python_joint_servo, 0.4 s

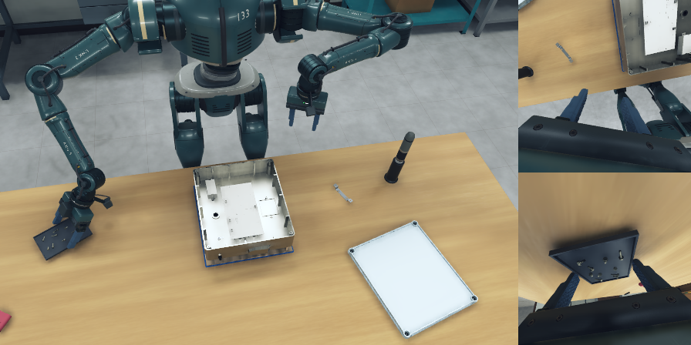R joints 59 66 -104 86 28 -58 -60, 435 -543 782, 29 -56 -77, 89 46 0, 96. L joints 97 62 -97 134 92 -87 47, 325 213 1024, 0 0 -100, -42 -91 0, 60. Torso joints 454. Base. Camera 1214 -144 1978, -60 15 -79, 20 98 4
right.servo_j([1.024, 1.150, -1.816, 1.496, 0.495, -1.008, -1.042])
right.gripper.move(0.096)
left.servo_j([1.692, 1.078, -1.695, 2.339, 1.601, -1.521, 0.824])
left.gripper.move(0.060)
torso.move(0.454)
base.move(0.000, 0.000, 0.000)

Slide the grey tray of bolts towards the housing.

right.servo_j([1.035, 1.082, -1.833, 1.624, 0.464, -1.176, -0.933])
right.gripper.move(0.086)
left.servo_j([1.690, 1.082, -1.696, 2.342, 1.597, -1.518, 0.822])
torso.move(0.455)
